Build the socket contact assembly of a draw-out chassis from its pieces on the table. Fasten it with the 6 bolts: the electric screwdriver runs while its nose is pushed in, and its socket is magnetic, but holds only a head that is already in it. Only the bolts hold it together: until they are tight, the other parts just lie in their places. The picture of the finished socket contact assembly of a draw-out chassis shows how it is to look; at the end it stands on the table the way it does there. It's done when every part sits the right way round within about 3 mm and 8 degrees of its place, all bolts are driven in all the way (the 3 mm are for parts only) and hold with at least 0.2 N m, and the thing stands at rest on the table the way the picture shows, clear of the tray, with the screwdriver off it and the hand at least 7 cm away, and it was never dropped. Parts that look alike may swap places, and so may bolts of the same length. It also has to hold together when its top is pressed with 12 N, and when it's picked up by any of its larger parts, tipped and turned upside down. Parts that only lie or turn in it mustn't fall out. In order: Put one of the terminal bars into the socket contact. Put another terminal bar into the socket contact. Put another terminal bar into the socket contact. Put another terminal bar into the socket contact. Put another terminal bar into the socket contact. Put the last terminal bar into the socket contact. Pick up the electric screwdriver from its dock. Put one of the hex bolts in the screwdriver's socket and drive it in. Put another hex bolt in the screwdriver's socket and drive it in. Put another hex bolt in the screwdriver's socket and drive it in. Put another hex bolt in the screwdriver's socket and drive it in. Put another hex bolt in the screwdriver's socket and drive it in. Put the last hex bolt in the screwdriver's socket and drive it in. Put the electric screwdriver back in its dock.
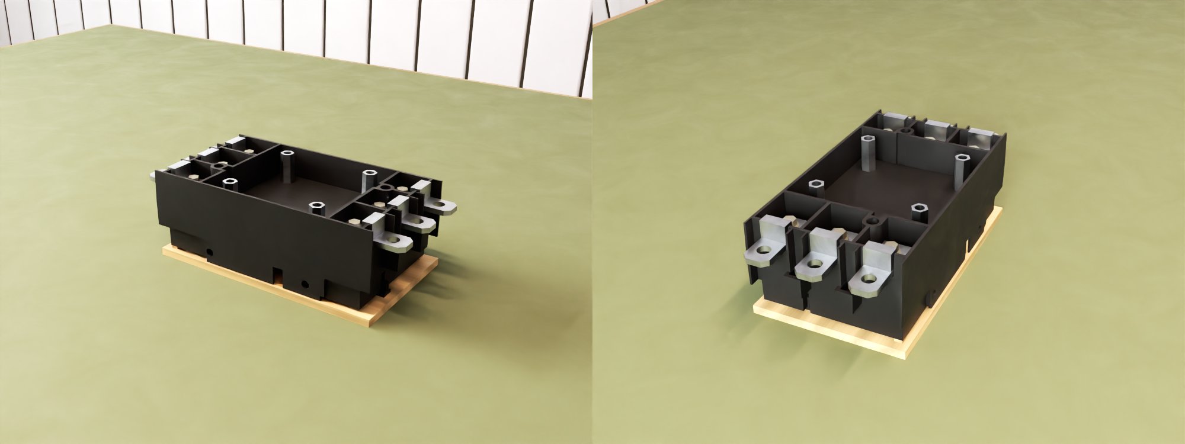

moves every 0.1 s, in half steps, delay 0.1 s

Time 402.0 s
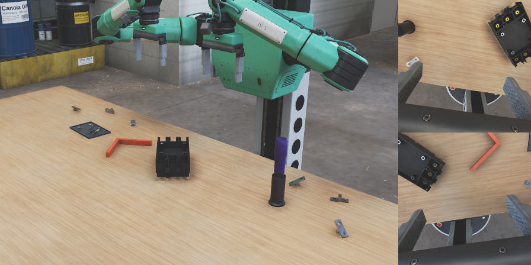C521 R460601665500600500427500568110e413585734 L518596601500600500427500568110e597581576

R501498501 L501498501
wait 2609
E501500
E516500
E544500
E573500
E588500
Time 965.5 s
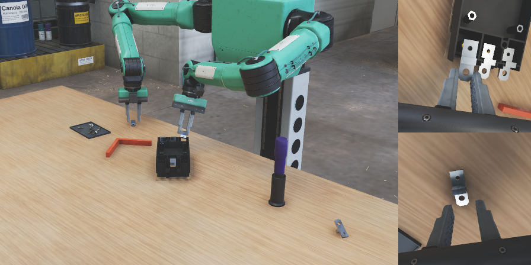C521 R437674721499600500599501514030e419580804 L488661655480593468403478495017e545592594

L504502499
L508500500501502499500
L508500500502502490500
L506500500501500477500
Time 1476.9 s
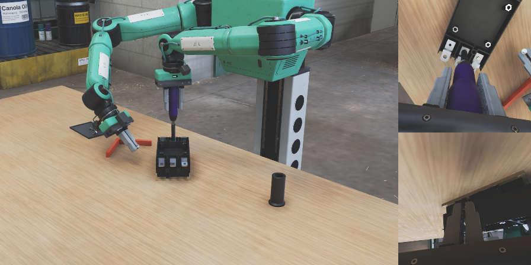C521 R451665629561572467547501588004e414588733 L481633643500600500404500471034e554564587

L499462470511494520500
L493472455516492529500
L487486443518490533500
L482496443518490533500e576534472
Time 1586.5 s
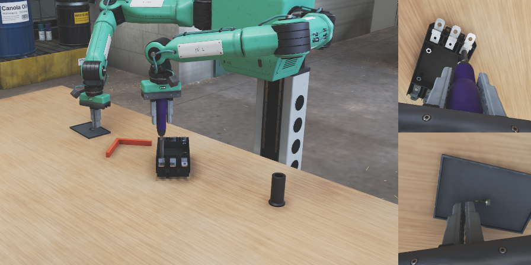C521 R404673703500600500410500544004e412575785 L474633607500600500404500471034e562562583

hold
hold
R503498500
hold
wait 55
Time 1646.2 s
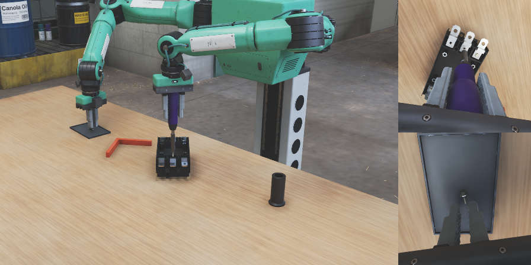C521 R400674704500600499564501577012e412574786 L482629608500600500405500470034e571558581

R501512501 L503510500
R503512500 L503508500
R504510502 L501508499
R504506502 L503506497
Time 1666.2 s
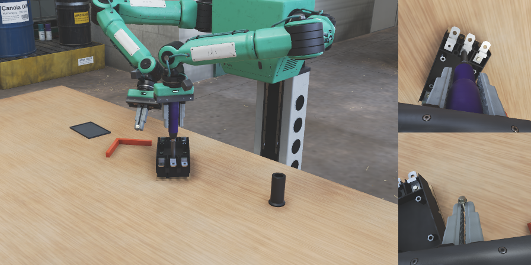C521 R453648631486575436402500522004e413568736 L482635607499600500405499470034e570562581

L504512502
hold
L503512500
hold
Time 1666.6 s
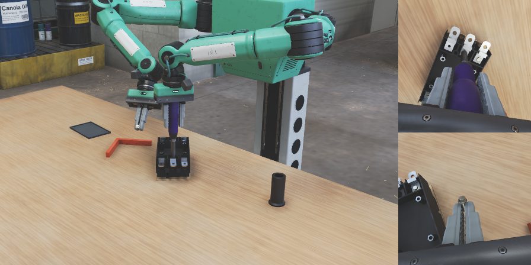C521 R453648631486575436402500522004e413568736 L482636608499600500405499470034e570562581

L503512497
hold
hold
L503512500
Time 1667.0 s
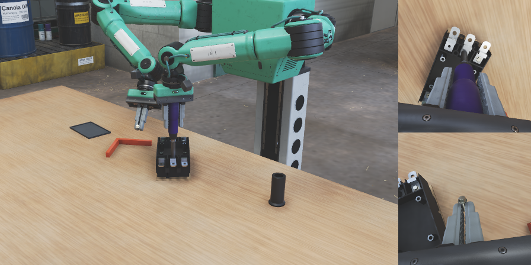C521 R453648631486575436402500522004e413568736 L482636607499600500405499470034e570563581

hold
hold
hold
hold
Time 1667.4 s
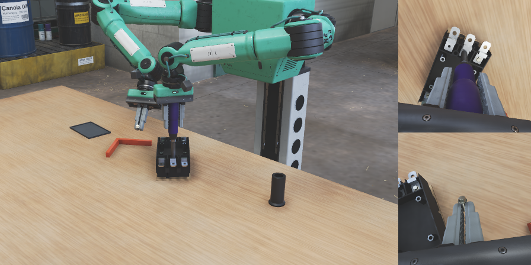C521 R453648631486575436402500522004e413568736 L482636607499600500405499470034e570563581

L504512502
hold
hold
hold
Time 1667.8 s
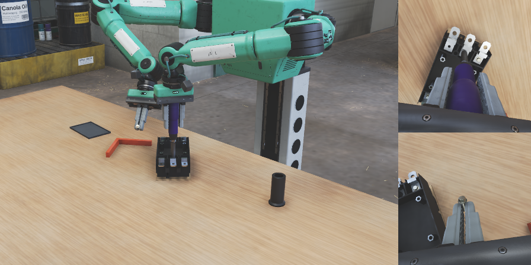C521 R453648631486575436402500522004e413568736 L482636608499600500405499470034e570563581

hold
hold
hold
hold
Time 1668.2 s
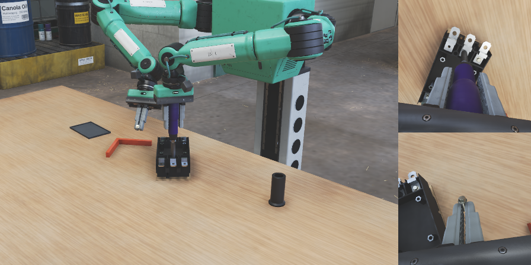C521 R453648631486575436402500522004e413568736 L482637607499600500405499470034e570563581

hold
hold
hold
hold
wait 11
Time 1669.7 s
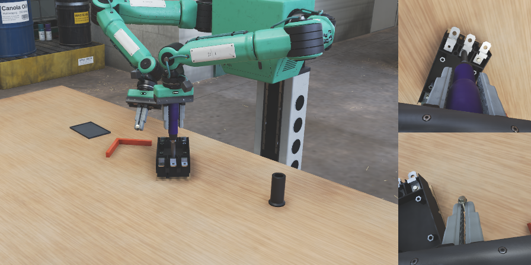C521 R453648631486575436402500522004e413567736 L482637607499600500405499470034e570563581

hold
hold
hold
hold
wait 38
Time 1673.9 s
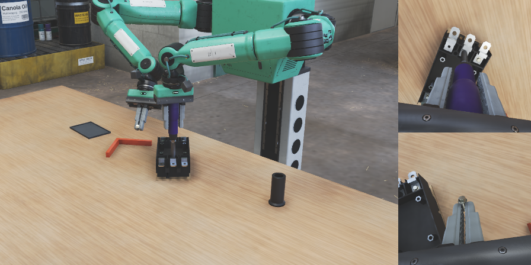C521 R453648631486575436402500522004e413567736 L482637607499600500405499470034e570563581

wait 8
L503506500
L503500500
L503490500
L504480502
L503468497501500499500
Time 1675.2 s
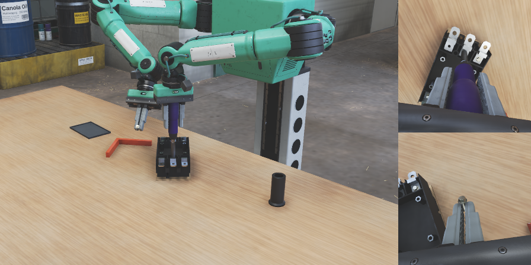C521 R453648631486575436402500522004e413568736 L482636607499600500405499470034e570563581

L499448496504500499500e498478504
Re503492494 L483438494513496496500
L463434493524494493500
L445442494531492492500
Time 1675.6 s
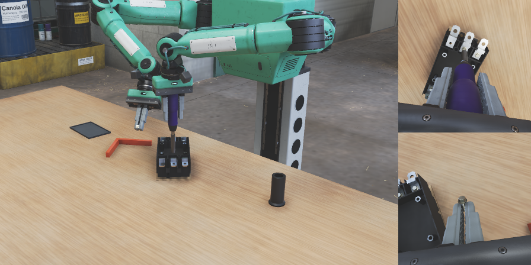C521 R453648631486575435402500522004e413567735 L481627606501600504405502469034e570559581

L432454498534490492500
L428464503534490492500
L426466504533492491500e410520542
L426474507531492489500
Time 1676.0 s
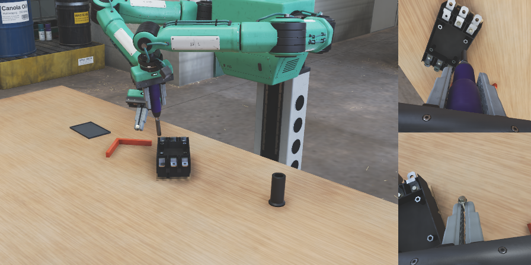C521 R453648631486575436402500522004e413566735 L468617605506596529408517465034e558562586

L426482510531492489500
L437500516530492491500
L454514522524494493500
L477522522516496496500
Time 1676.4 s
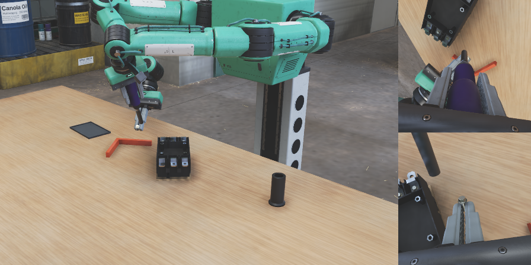C521 R453648631486575436402500522004e413566735 L453614607512586550412532466034e538568597

L495520518
L505512511501500499500
hold
hold
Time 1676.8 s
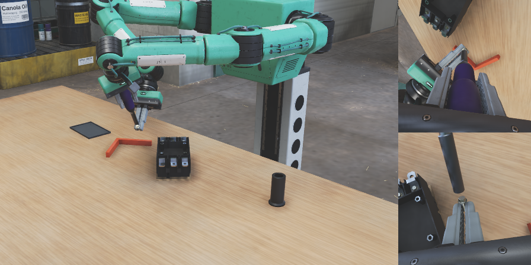C521 R453648631486575436402500522004e413566735 L449619611513581557413536467034e534573601

R501498501
hold
hold
hold
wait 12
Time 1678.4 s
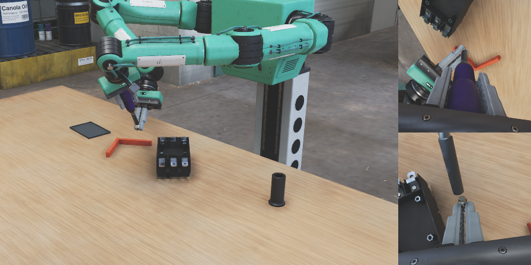C521 R453648631486575436402500522004e413566735 L449619611513581557413537467034e533573601

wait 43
L503498503
L501504504
L501506507
L501506507
L503502506
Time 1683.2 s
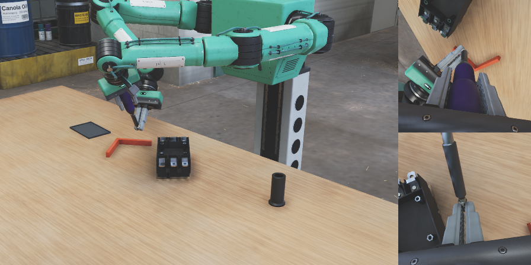C521 R453648631486575436402500522004e413566735 L449620612513581557413537467034e533574602

L504502504
L504500502
L501502499
R503496500500500500500 L504500499
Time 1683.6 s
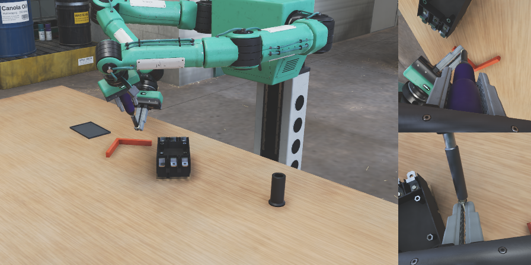C521 R453648631486575436402500522004e413566735 L449621612513581557413537467034e533574602

L508500500
L510498504
L507496507
L501496507
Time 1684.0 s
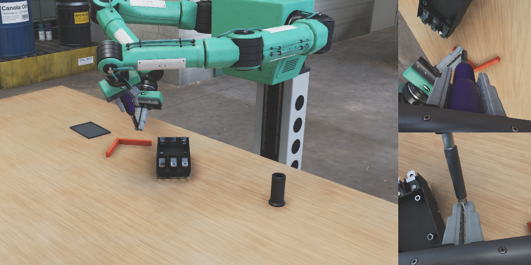C521 R453648631486576436402500522004e413566735 L449621612513581557413537467034e534575601

L498500507
L498502504
L503502500
L506502500e499498501
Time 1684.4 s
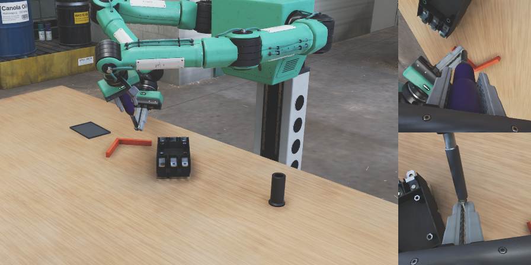C521 R453648631486576436402500522004e413566735 L448621612513581557413537467034e533575602

L510500502
hold
L506502506
L501500507503516511500
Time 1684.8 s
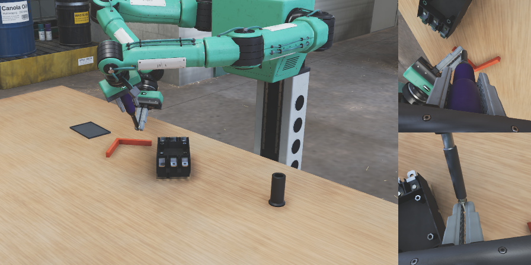C521 R453648631486576436402500522004e413566735 L449622612513581557413536467034e534574601

L500500506505540528500
L501500504510556540500
L501500504512564544500
L501500504510564546500
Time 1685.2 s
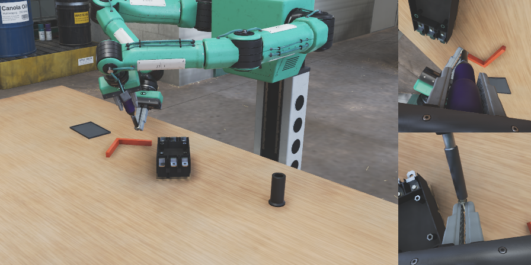C521 R453648631486576436402500522004e413566735 L449621612512581557402518495034e533575601

L501498504510564546500
L503498506509562544500e490504510
Re500508500 L501500504509562544500
L503500503506542527500e490504510
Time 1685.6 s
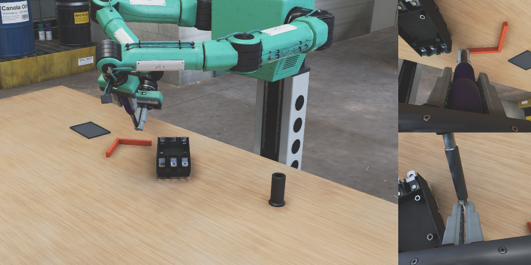C521 R453648631486576436402500522004e413565735 L448621612512581557409486540034e533577602

L504504504503506503500
L503496503497488491500
hold
L506502506
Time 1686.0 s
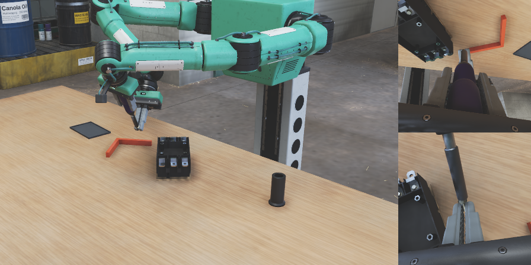C521 R453648631486576436402500522004e413567736 L448621612513581557413482545034e533577602

L504504504
hold
hold
hold
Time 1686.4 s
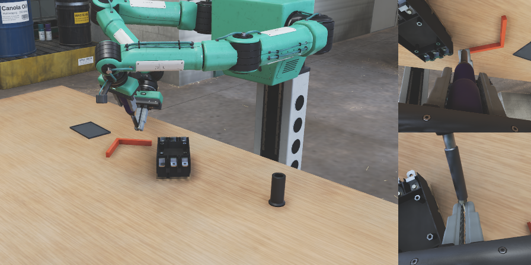C521 R453648631486576436402500522004e413567736 L448622612513581557413482545034e533577602

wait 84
L504498502
L504496499
L506496500
hold
hold
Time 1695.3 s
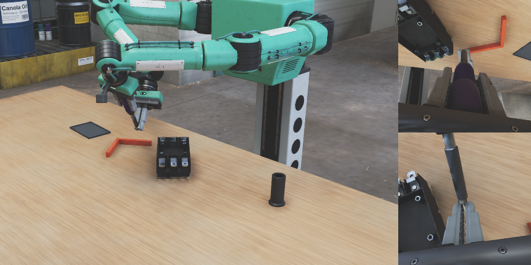C521 R453648631486575436402500522004e413567736 L448621612513581557413482545034e533577602

L504500504
L504502504
L500502503
L501502501
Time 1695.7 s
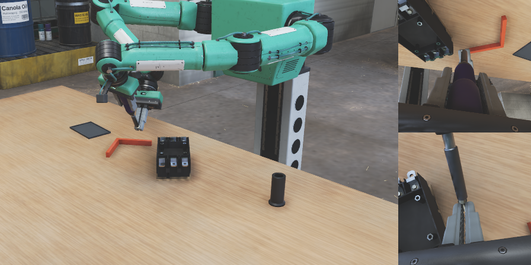C521 R453648631486576436402500522004e413567736 L448621612513581557413482545034e533577602

L504502502
L508502500
L510500502
L508498506
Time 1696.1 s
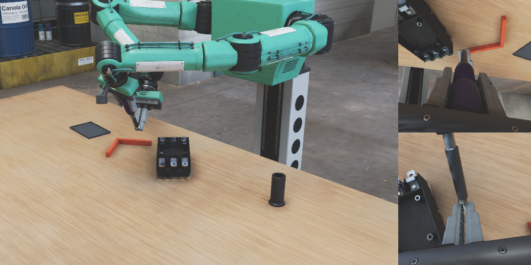C521 R453648631486576436402500522004e413567736 L448622612512581557413481545034e533577602

L503498509
hold
L500502503
hold
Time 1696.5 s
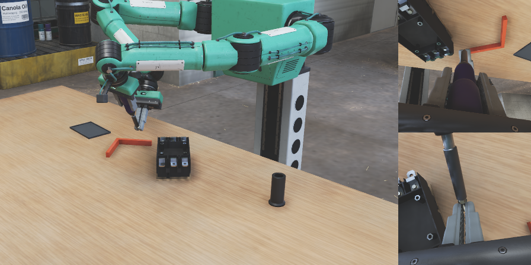C521 R453648631486576436402500522004e413567736 L448622612513581557413482545034e533577602

L506502500
hold
L507500504
L506500506497484489500
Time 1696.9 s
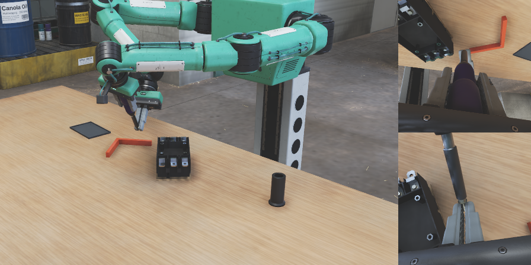C521 R453648631486576436402500522004e413567736 L448622612513581557413482545034e533577602

L504500504492460472500
L504500504490444460500e493492507
L506500503490438457500
L506500503491438456500
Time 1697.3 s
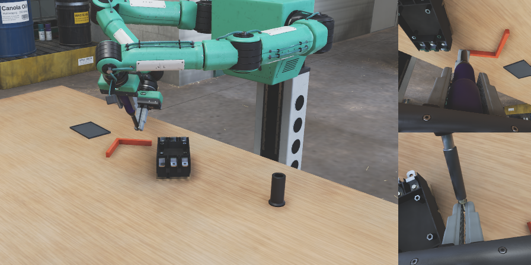C521 R453648631486576436402500522004e413567736 L448622612513581557402503518034e533576602

L506502503490436454500
L506500503490436454500
L506500503488436456500e497490503
L504500504492458472500
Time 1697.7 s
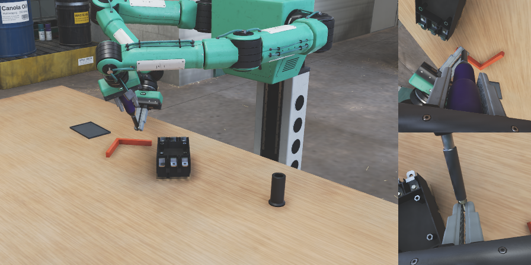C521 R453648631486576436402500522004e413567735 L449622612513581557410534473034e533575601

L504502504497496497500
L503504506501512510500
L504502504
hold
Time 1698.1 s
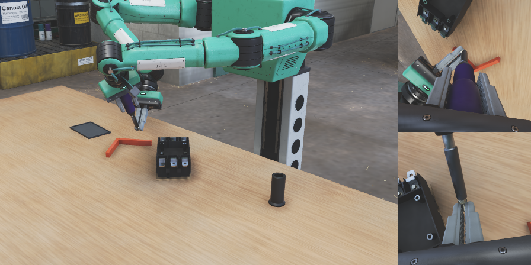C521 R453648631486576436402500522004e413566735 L449622612513581557413537467034e534574601

L504502504500502500500
hold
hold
hold
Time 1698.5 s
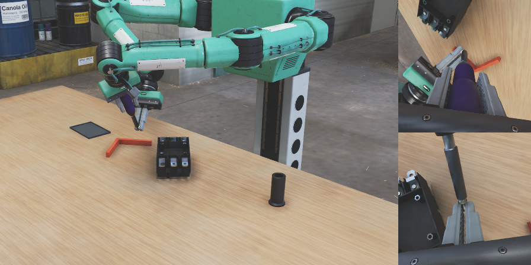C521 R453648631486576436402500522004e413566735 L449622612513581557413537467034e533574601

L504500504
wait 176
L503498503
L503492500
L504490502
L504492504
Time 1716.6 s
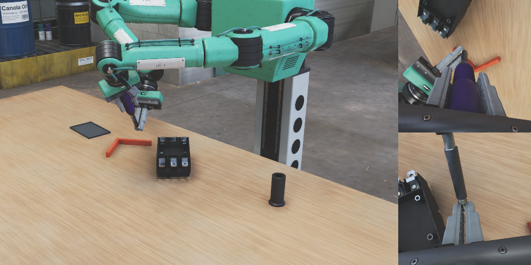C521 R453648631486575436402500522004e413566735 L449621612513581557413537467034e533574601

hold
L504498504
hold
L506496506
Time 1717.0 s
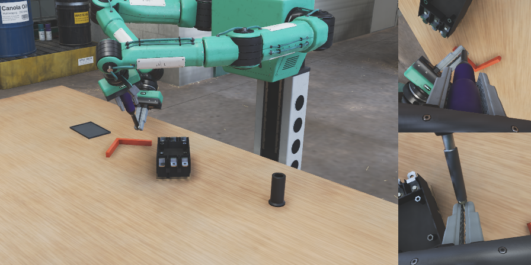C521 R453648631486575436402500522004e413566735 L449621612513581556413537467034e533574601

L504496504
L500498503
hold
L501500499
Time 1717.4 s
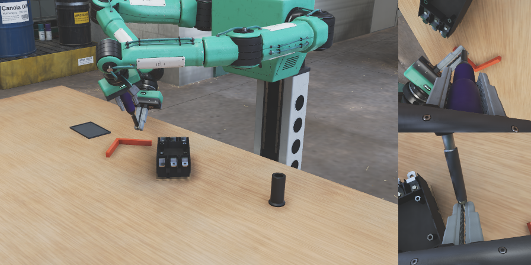C521 R453648631486575436402500522004e413566735 L449621612514581556413537468034e533574601

L506500497
L508498500
L508496503
L506494506
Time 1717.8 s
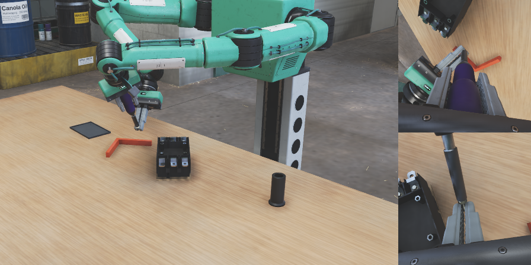C521 R453648631486575436402500521004e413566735 L449621612513581557413537467034e533574601

hold
L501498504
L501500501
L503500500
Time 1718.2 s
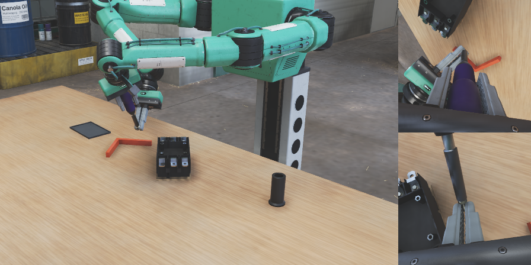C521 R453648631486575436402500522004e413566735 L449621612513582556413537467034e534574601

hold
hold
hold
hold
L504498502
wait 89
L504498502500504503500
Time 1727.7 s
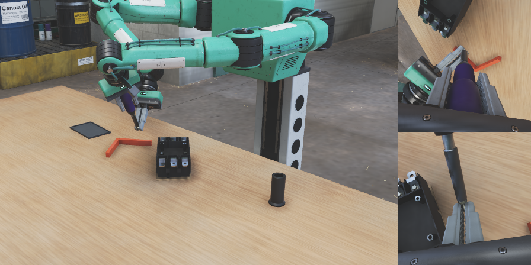C521 R453648631486575436402500522004e413566735 L449621612513581557413537467034e533574601

L503498503504524518500
L503500503508548534500
L500500503510560543500
L500500503512562544500
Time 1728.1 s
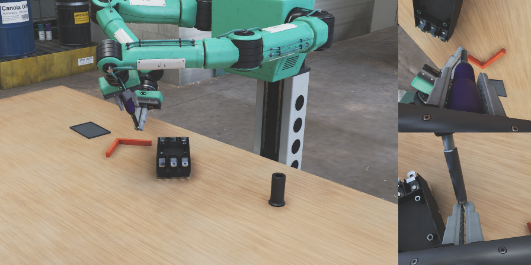C521 R453648631486575436402500522004e413566735 L449621612513581557403523490034e533575601

L500498503510562546500e491504508
L503496503510560546500
L503494503510560546500
L501494501510554540500
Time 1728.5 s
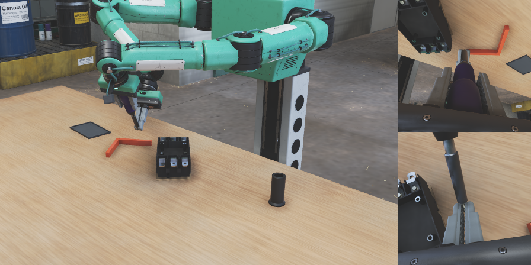C521 R453648631486575436402500522004e413566735 L448622613513581557407490534034e533576601

L501496501504526518500
L503496503500494497500
L503496503500486492500
hold
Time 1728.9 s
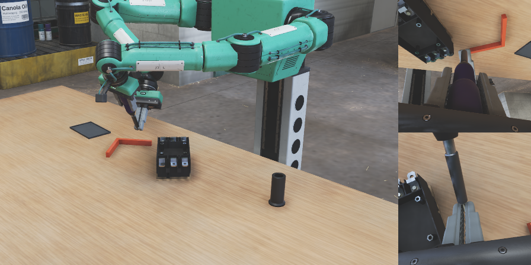C521 R453648631486575436402500522004e413566735 L448622613513581557413481546034e533578602

hold
hold
hold
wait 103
R503500500500500500514
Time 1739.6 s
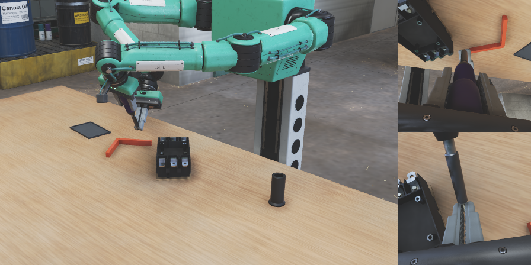C521 R453648631486575436402500522004e413566735 L448622613513581557413482546034e533577602

R503500500500500500511
hold
L506498500
hold
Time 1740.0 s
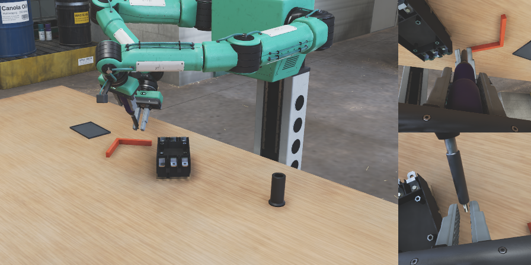C521 R453648631486575436402500522015e413566735 L448622613512581557413481545034e533578602

hold
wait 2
R503494503 L503494500
R505484509 L502482493
R507472524500500500515 L503468483497498500500
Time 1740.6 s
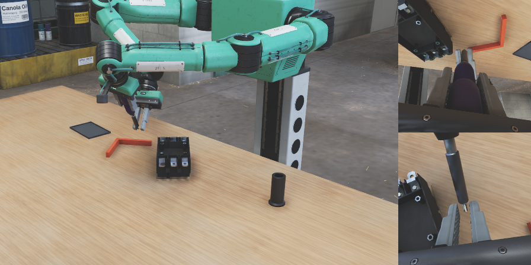C521 R453647631486575436402500522015e413566735 L448621613512581557413482545034e533578602

R497460552 L518458475490492496500
R485458580 L535460475482484493500e533464471
R472468596 L550472480478478491500
R465480600 L558484489475474491500
